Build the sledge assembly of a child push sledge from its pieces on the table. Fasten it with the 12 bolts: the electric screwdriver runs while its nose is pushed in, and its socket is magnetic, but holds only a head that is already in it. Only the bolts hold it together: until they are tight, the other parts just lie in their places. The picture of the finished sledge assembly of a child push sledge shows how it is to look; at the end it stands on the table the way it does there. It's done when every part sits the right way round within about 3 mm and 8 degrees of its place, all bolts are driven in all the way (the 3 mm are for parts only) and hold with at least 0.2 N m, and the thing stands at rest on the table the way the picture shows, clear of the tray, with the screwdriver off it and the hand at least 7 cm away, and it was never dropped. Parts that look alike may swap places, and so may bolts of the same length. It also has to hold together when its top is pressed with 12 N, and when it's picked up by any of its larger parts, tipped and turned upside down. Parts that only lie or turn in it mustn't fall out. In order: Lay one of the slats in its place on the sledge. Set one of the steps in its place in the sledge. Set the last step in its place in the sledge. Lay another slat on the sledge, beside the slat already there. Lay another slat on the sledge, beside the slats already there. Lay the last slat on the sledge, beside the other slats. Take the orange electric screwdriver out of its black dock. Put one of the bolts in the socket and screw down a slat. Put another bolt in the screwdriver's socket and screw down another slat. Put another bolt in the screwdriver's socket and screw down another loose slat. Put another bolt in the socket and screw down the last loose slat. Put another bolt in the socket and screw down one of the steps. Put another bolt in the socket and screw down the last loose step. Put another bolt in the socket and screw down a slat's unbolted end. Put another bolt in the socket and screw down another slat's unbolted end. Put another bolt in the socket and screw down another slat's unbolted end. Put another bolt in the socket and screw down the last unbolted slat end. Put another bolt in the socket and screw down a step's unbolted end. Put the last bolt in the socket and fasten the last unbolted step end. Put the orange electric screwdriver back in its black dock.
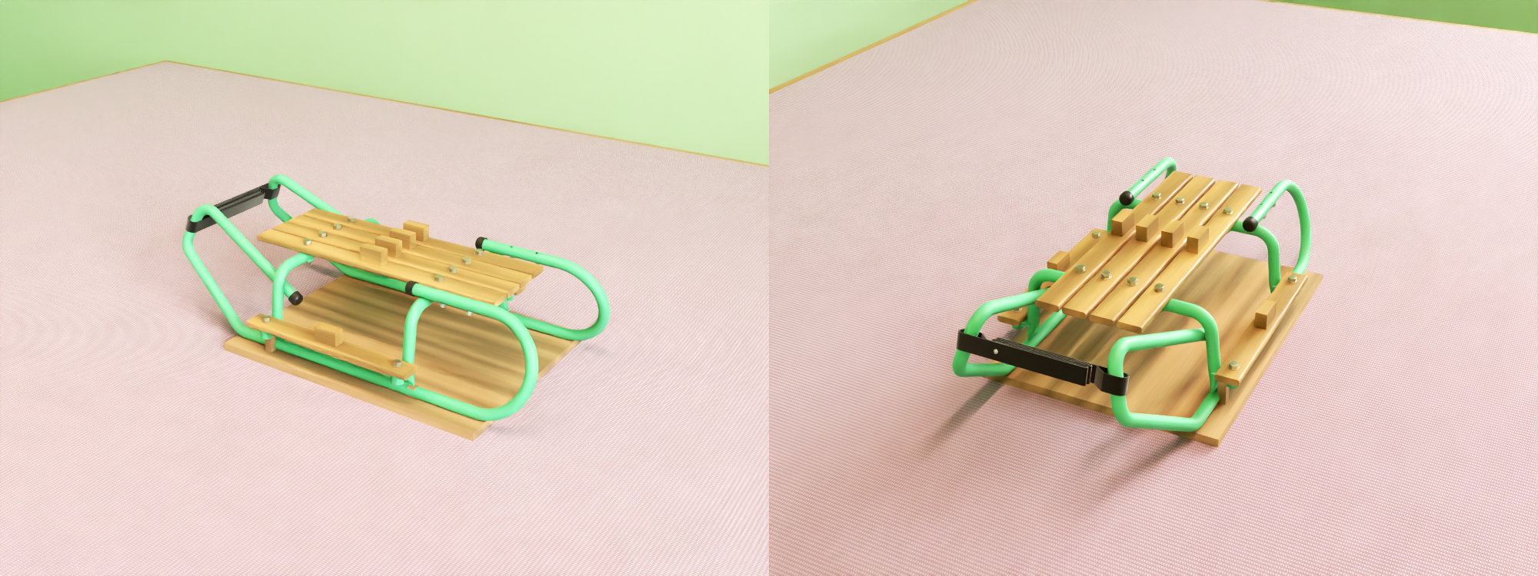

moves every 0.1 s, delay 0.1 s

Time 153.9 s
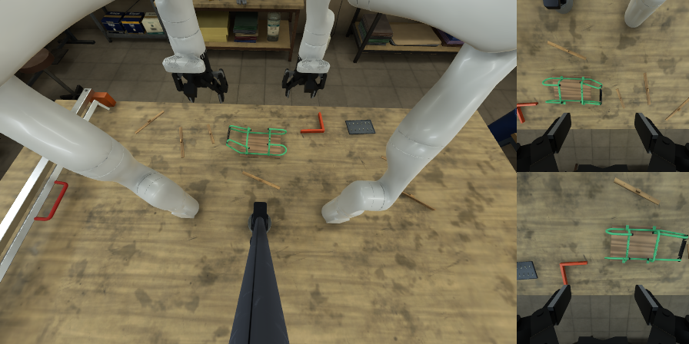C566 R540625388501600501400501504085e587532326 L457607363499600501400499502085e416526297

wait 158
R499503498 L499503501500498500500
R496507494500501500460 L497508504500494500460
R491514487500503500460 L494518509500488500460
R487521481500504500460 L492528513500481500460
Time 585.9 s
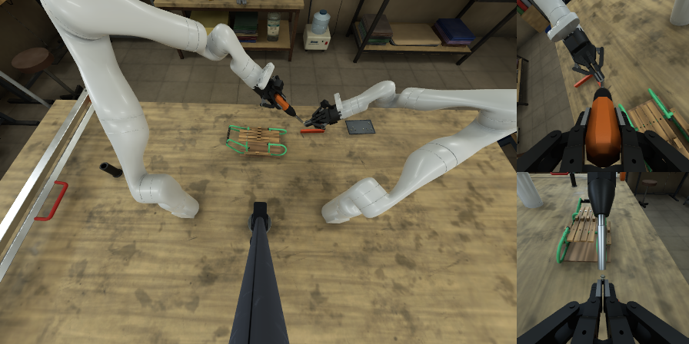C566 R560675395419559502503500600002e670595338 L524642396567574499458537417033e416544356

R497497500
R498498500
R498499500
R498500500
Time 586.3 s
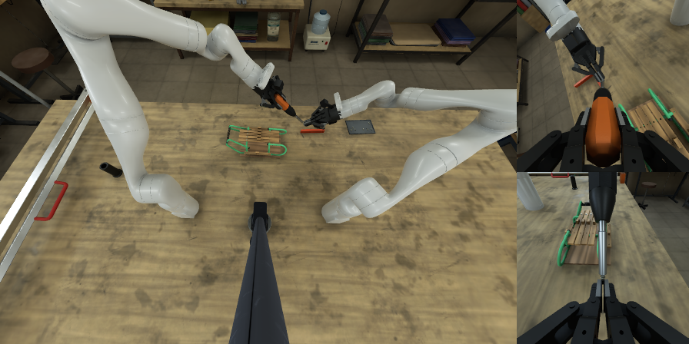C566 R560675395419559502503500600002e670594338 L524642396567574499458537417033e416544356

R498500500
R498500499500500499500
R498499499500500496500
R499498500500500491500
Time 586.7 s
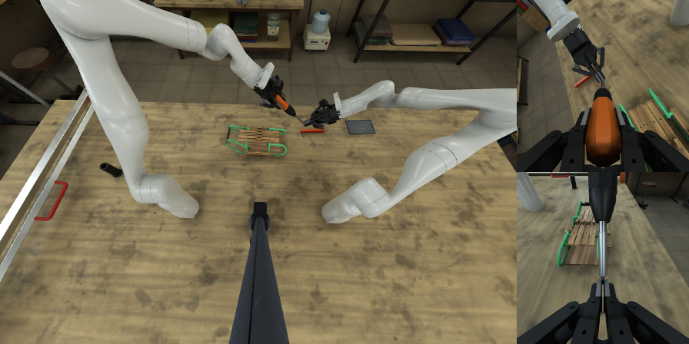C566 R559675395420561502503500600002e668592339 L524642396567574499458537417033e416544356

R499497500500500487500
R500497500499500485500
R500497500499500484500
R501496500500500485500
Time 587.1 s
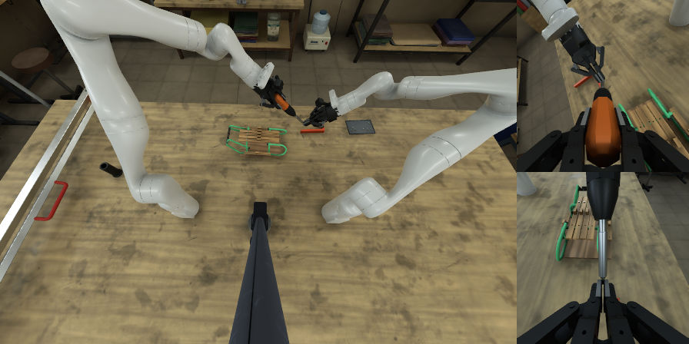C566 R559674395435576502503501600002e655573342 L524642396567574499458537417033e416544356

R500496500500500488500 L501500500498497499500
R500497501500500494500 L501501500493492500500
L500501501488488500500
L501501500486486500500
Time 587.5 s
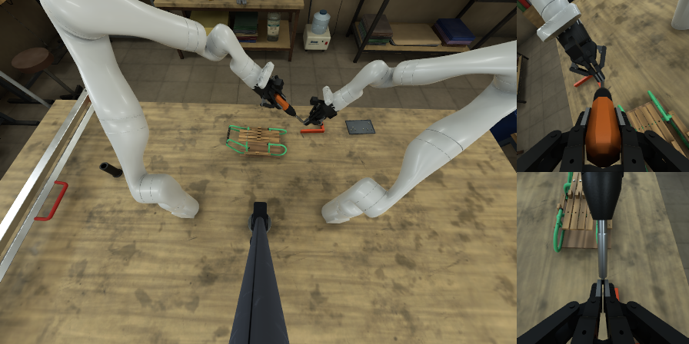C566 R560673395444583502504501600002e646564342 L524642396568573498464531412033e417543356

L501500500486486501500
L502500499487486501500
L501500499487486501500
L501501500486486500500
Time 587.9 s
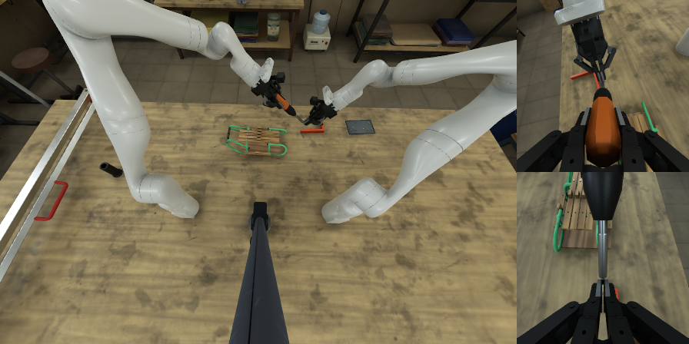C566 R560673395444583502503500600002e646564342 L525642396567574497486509401033e420542355

L500500500486486500500
L501500500486486500500
L500500499487486501500
L500500500486486501500
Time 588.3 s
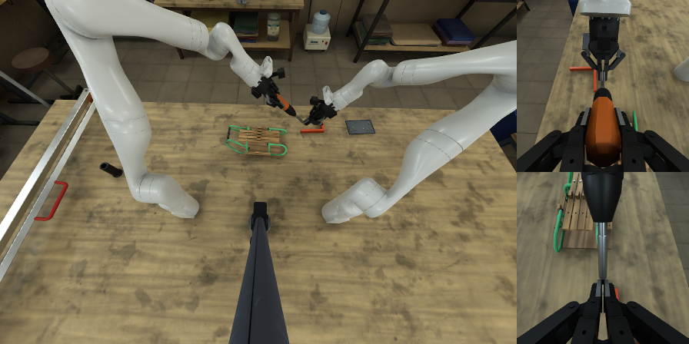C566 R560673395444583502503500600002e646564342 L525642396568573496506489401033e422542354

L500500500486486500500
L501500500486487500500
L501500499487487501500
L501499499487486501500
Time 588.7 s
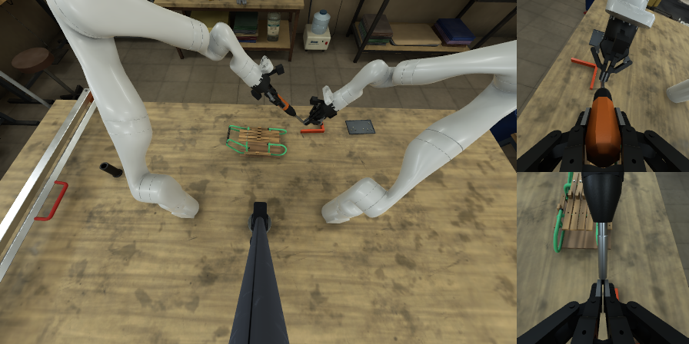C566 R560673395444583501503500600002e646564342 L526641396568573495526469408033e424542353

R499499500 L500500500488488500500
L500500500493494500500
hold
hold
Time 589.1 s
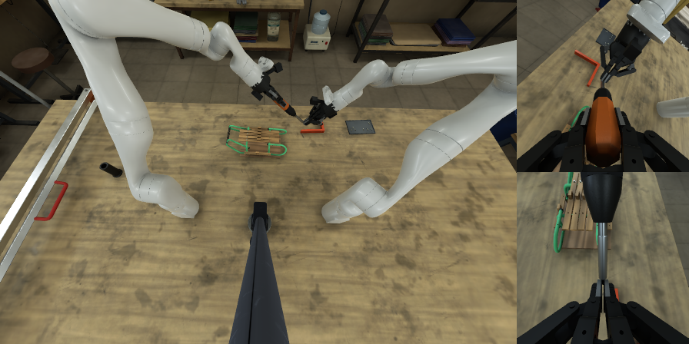C566 R559673395444583502503500600002e646564342 L526641396569572494536459416033e425541352

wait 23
R500499500
hold
hold
hold
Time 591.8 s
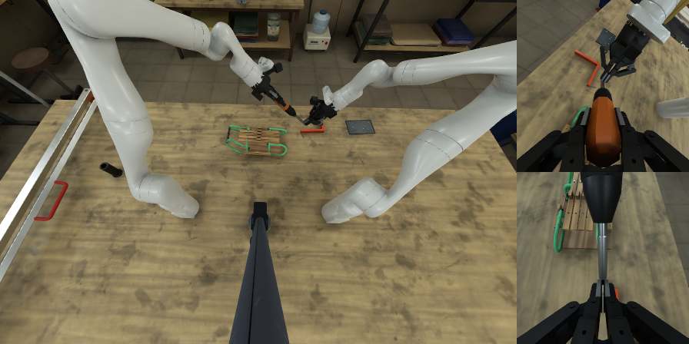C566 R559673395444583502503500600002e646564342 L526641396569572494535460416033e425541352

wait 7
R500500500500500500514
R500501500500500500504
hold
hold
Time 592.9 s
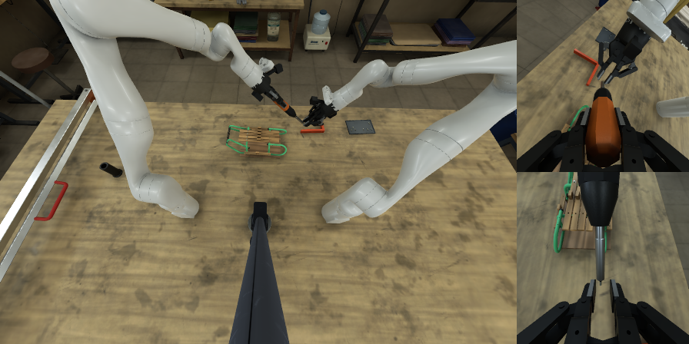C566 R559673395444583502503500600009e646564342 L526642396568573494535460416033e425541353

hold
hold
R501501500 L499498501
R501502500 L498496501
R503503500 L496494500
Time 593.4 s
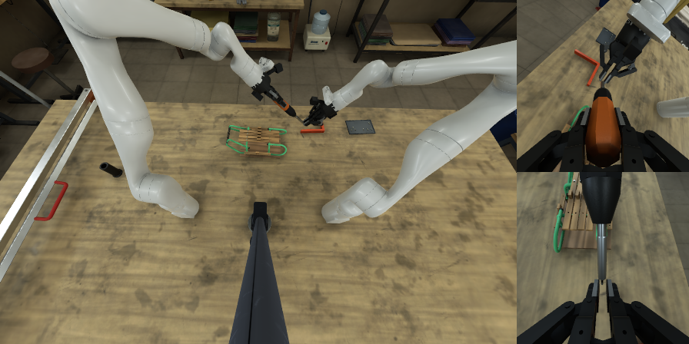C566 R560673395444583502503500600010e646564342 L526641396568573494535460416033e425541352

R505504500 L492489497500501502500
R506504499500500500496 L487485492500503504500
R501499496499499501500 L481481485500506508500
R494493492 L474483478499508513500
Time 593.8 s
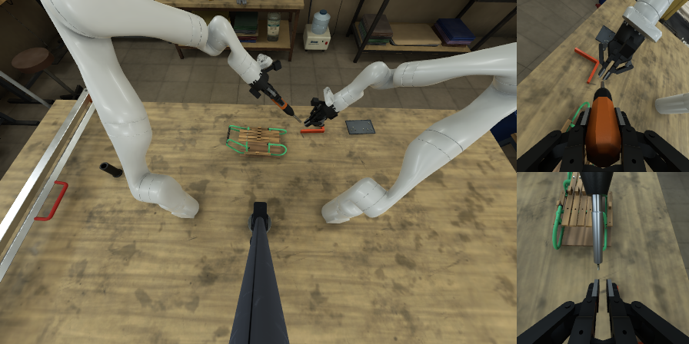C566 R561674395443582501503501600008e648566342 L520636393563577491534462414033e425538346

R481487487499499502500 L468487472501512518500
R469485481498498502500 L463492469503515522500
R461488478497498503500 L460497466505517523500
R458492477497498504500 L458498465507518524500
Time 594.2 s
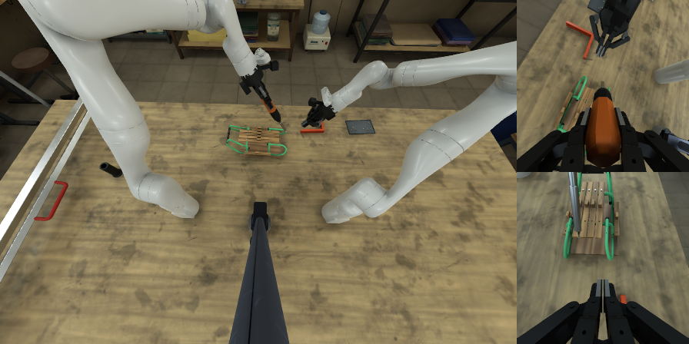C566 R550669388441581497500504600002e644562342 L505633381535592485526475407033e428533336

R455496475498498504500 L458499464509519523500
R452498472498498504500 L461498466511519521500
R451500471497498504500 L468502473510516517500
R451501474497498504500 L476507480508513513500
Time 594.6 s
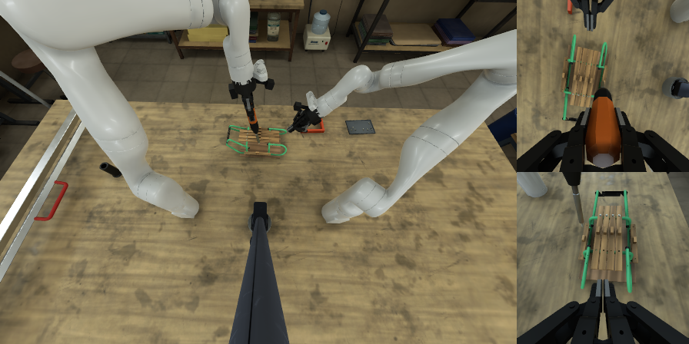C566 R533668378437577493498507600002e636561349 L490633369506600493508493401033e429529322

R453502476498497504500 L486514487505508508500
R456504477498497504500 L494517493502504504500
R460511479498498504500 L498519497
R464519481498498504500 L499518499500501500500
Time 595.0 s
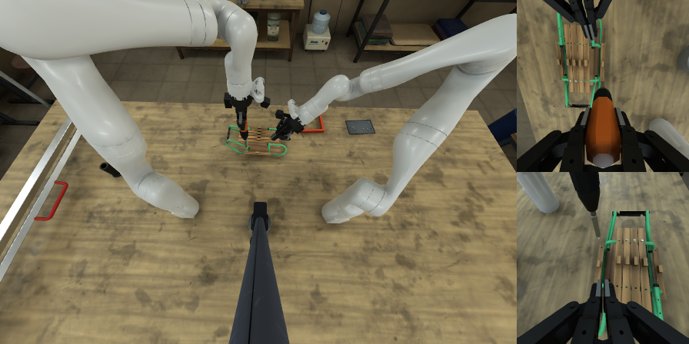C566 R511671367433573487493511599002e625564360 L484640364495600499498499400033e430529321

R471526485498499503500 L500513500
R478530490499499502500 L500509501
R487530494 L499505501
R493526496500500501500 L499501501
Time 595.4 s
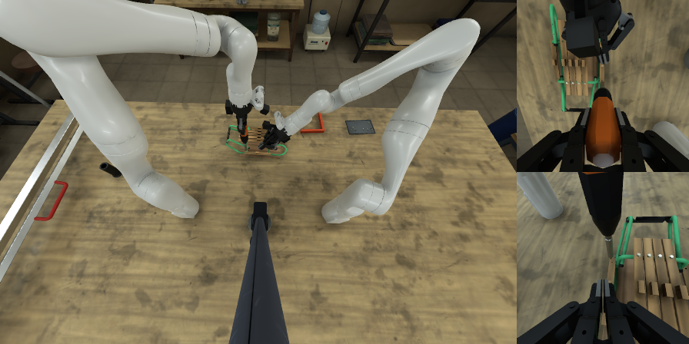C566 R501682362431571484490513599002e617575373 L484645364496600500497500400033e430529323

R497518499
R499512500
R500508501 L500499501500500501500
R500506501
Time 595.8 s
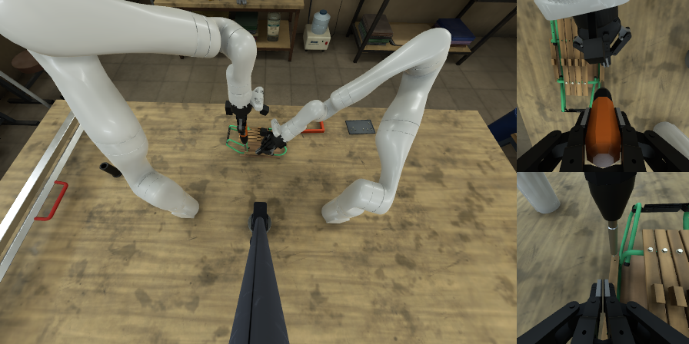C566 R500688362431570484491513599002e616580377 L484645364496600500497500400033e430530323

R500505501 L500499500
R500506501
hold
hold
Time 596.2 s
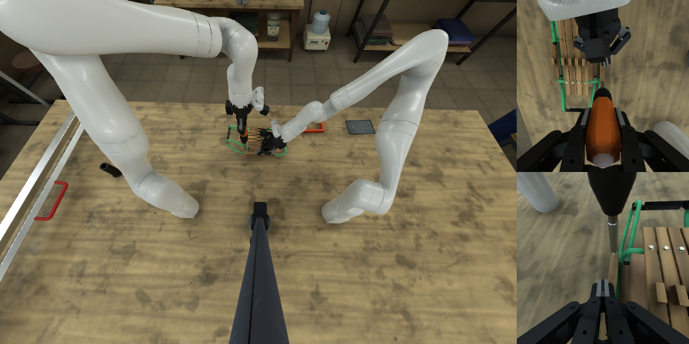C566 R500688362430570485490512599001e616580377 L484645364495600500497500400033e431530323

hold
hold
hold
hold
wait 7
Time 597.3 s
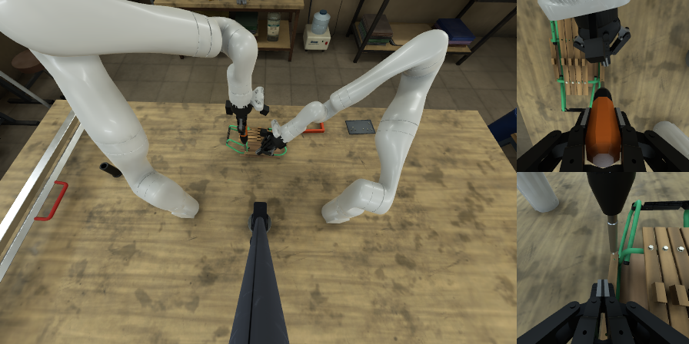C566 R500688362430570485491512599001e616580377 L484645364495600500497500400033e431530323

hold
hold
hold
hold
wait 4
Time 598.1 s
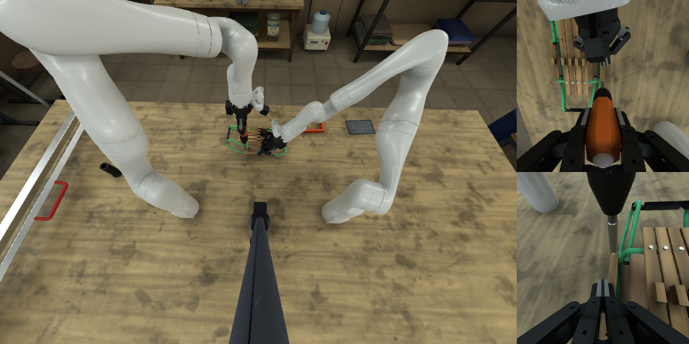C566 R500688362430570485491512599001e616580377 L484645364495600500497500400033e431530323

hold
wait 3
L501500500
L502501501
L502503501
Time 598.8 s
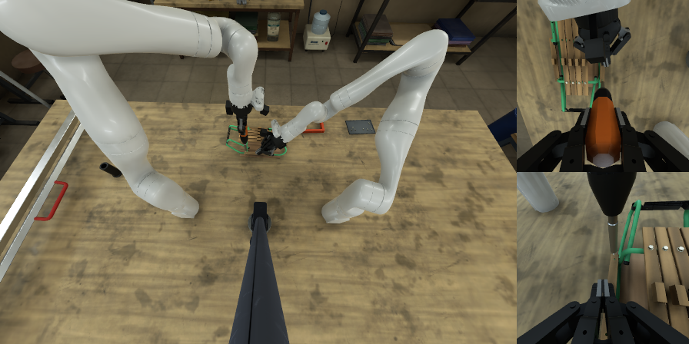C566 R500688362430570485491512599001e616580377 L484646364495600500497500400033e431530324

L502504501
L501504499
L500503499
L500501500
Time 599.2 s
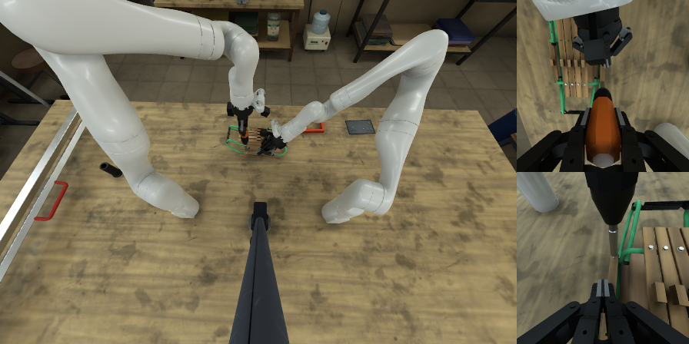C566 R500688362430570485491512599001e616580377 L485648365495600500497500400033e432530325

L500501501
hold
L500500500
L501500500
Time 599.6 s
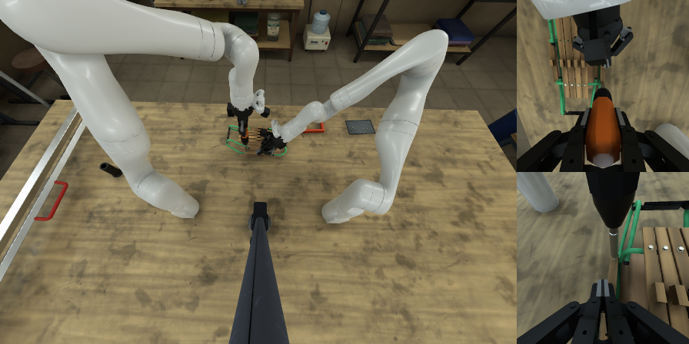C566 R500688362430570485491512599001e616580377 L485648365495600500497500400033e432530325

hold
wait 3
L500499500
L500500500
L500501500
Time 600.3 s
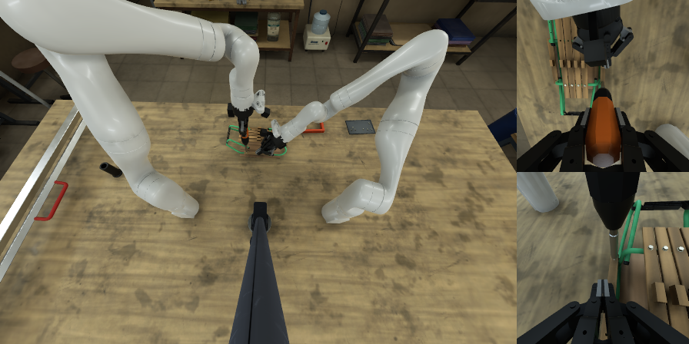C566 R500688362430570485491512599001e616580377 L485649365495600500497500400033e432530325

hold
L500500499
hold
hold
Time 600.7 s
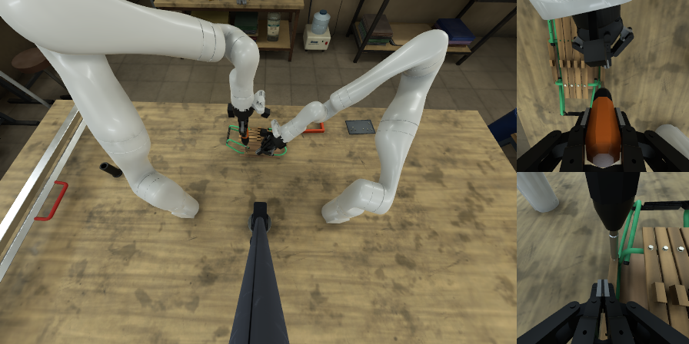C566 R500688362430570485491512599001e616580377 L485649365495600500497500400033e432530325

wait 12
L500498500
L500497500
L500496502
hold
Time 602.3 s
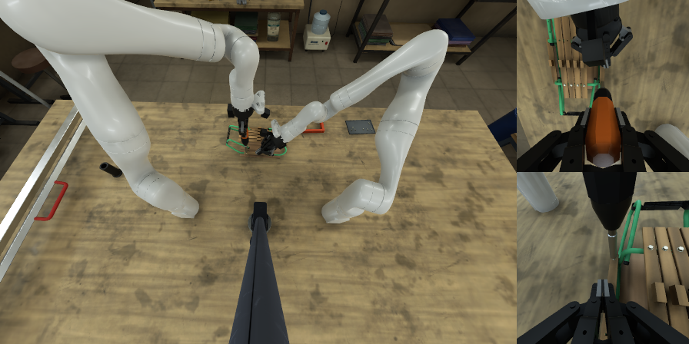C566 R500688362430570485491512599001e616580377 L485649365495600500497499400033e432530325

L499497501
L499498500
hold
L500500499
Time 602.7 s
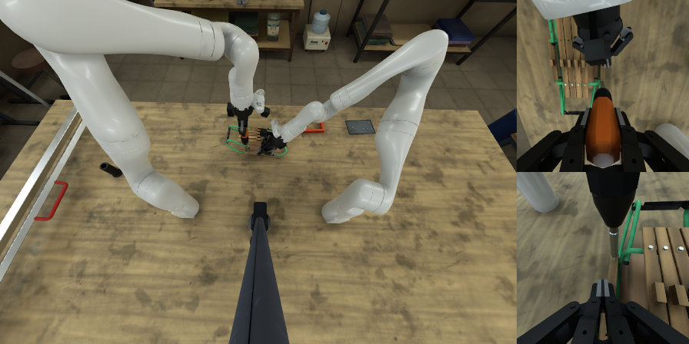C566 R500688362430570485491512599001e616580377 L485648365495600500497500400033e432530325

hold
L501500500
L501500500
L500501500
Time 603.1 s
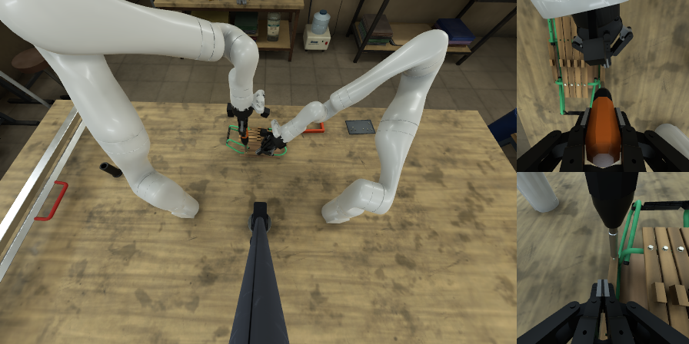C566 R500688362430570485491512599001e616580377 L485649365495600500497500400033e432530325

hold
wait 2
L500499500
hold
hold
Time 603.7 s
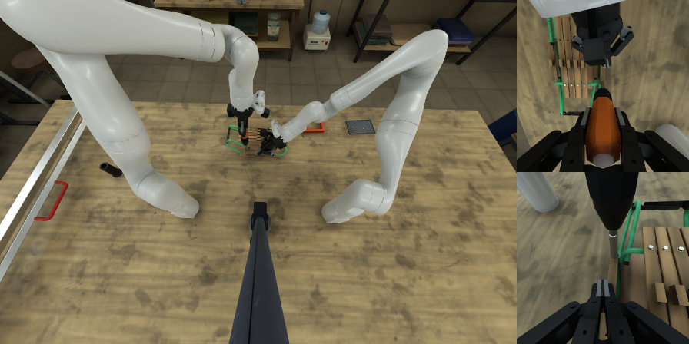C566 R500688362430570485491512599001e616580377 L485649365495600500497500400033e432530325

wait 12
L500500500
hold
L500501500
L500501500
L500502500
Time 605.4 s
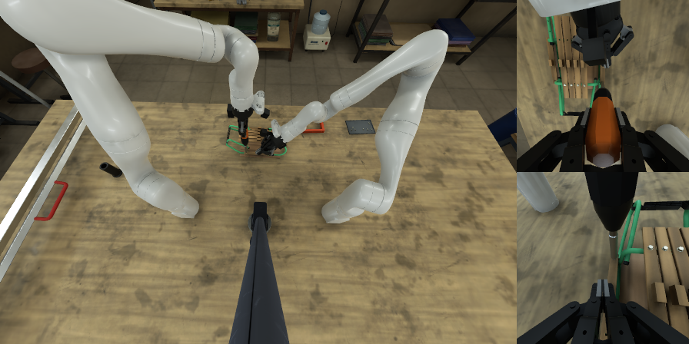C566 R500688362430570485491512599001e616580377 L485650365495600500497500400033e432530326

L501502500
L501502500
L500502499
L500503500
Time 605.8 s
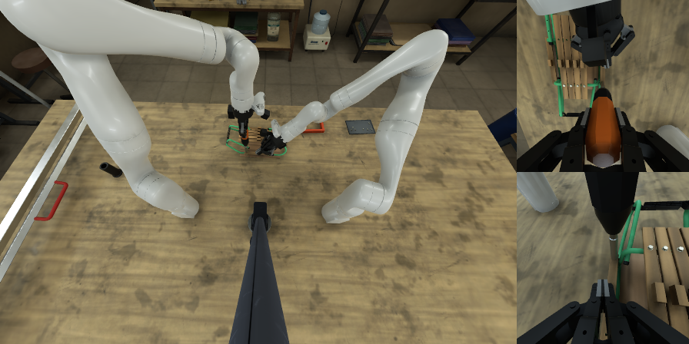C566 R500688362430570485491512599001e616580377 L485651365495600500497500400033e433531326

L500504500
L500504500
hold
hold
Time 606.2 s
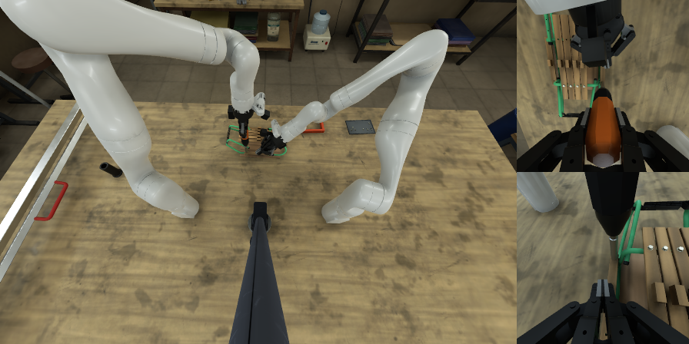C566 R500688362430570485491512599001e616580377 L485651365495600500497500400033e433531326

L500503500
hold
L500504499
hold
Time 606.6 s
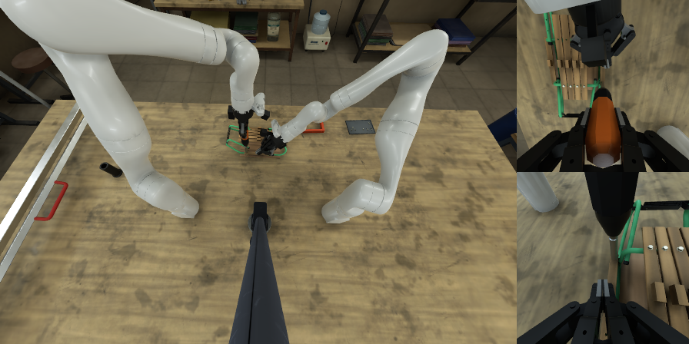C566 R500688362430570485491512599001e616580377 L485652365495600500497500400033e433531326

L501505500
L500503500
L499503500
hold
